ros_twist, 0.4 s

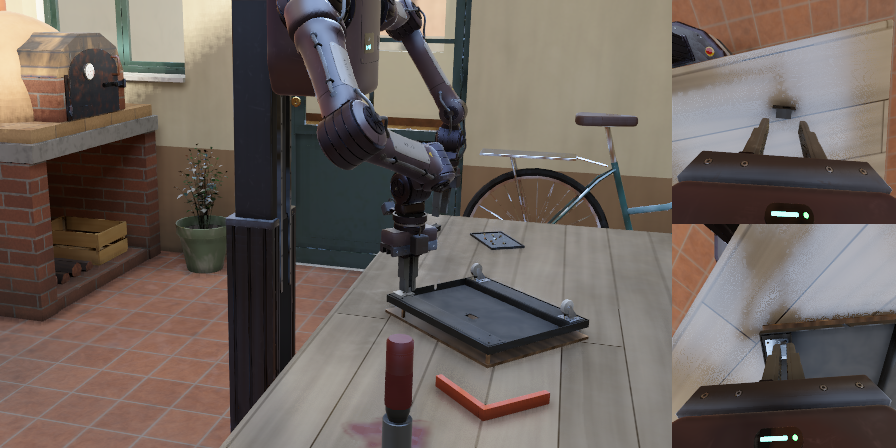R 252 -114 822, 0 -1 -100, 67 74 0, 7. L 217 543 821, -9 3 -100, 29 96 0, 42. Base. Camera 531 -1649 1367, -26 93 -26, 96 28 1

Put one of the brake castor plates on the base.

right_twist: {linear: {x: -0.001, y: -0.002, z: -0.014}, angular: {x: 0.00, y: 0.00, z: 0.00}}
right_gripper: {position: 0.000}
left_twist: {linear: {x: 0.000, y: 0.000, z: 0.000}, angular: {x: 0.00, y: 0.00, z: 0.00}}
left_gripper: {position: 0.042}
cmd_vel: {linear: {x: 0.000, y: 0.000}, angular: {z: 0.000}}
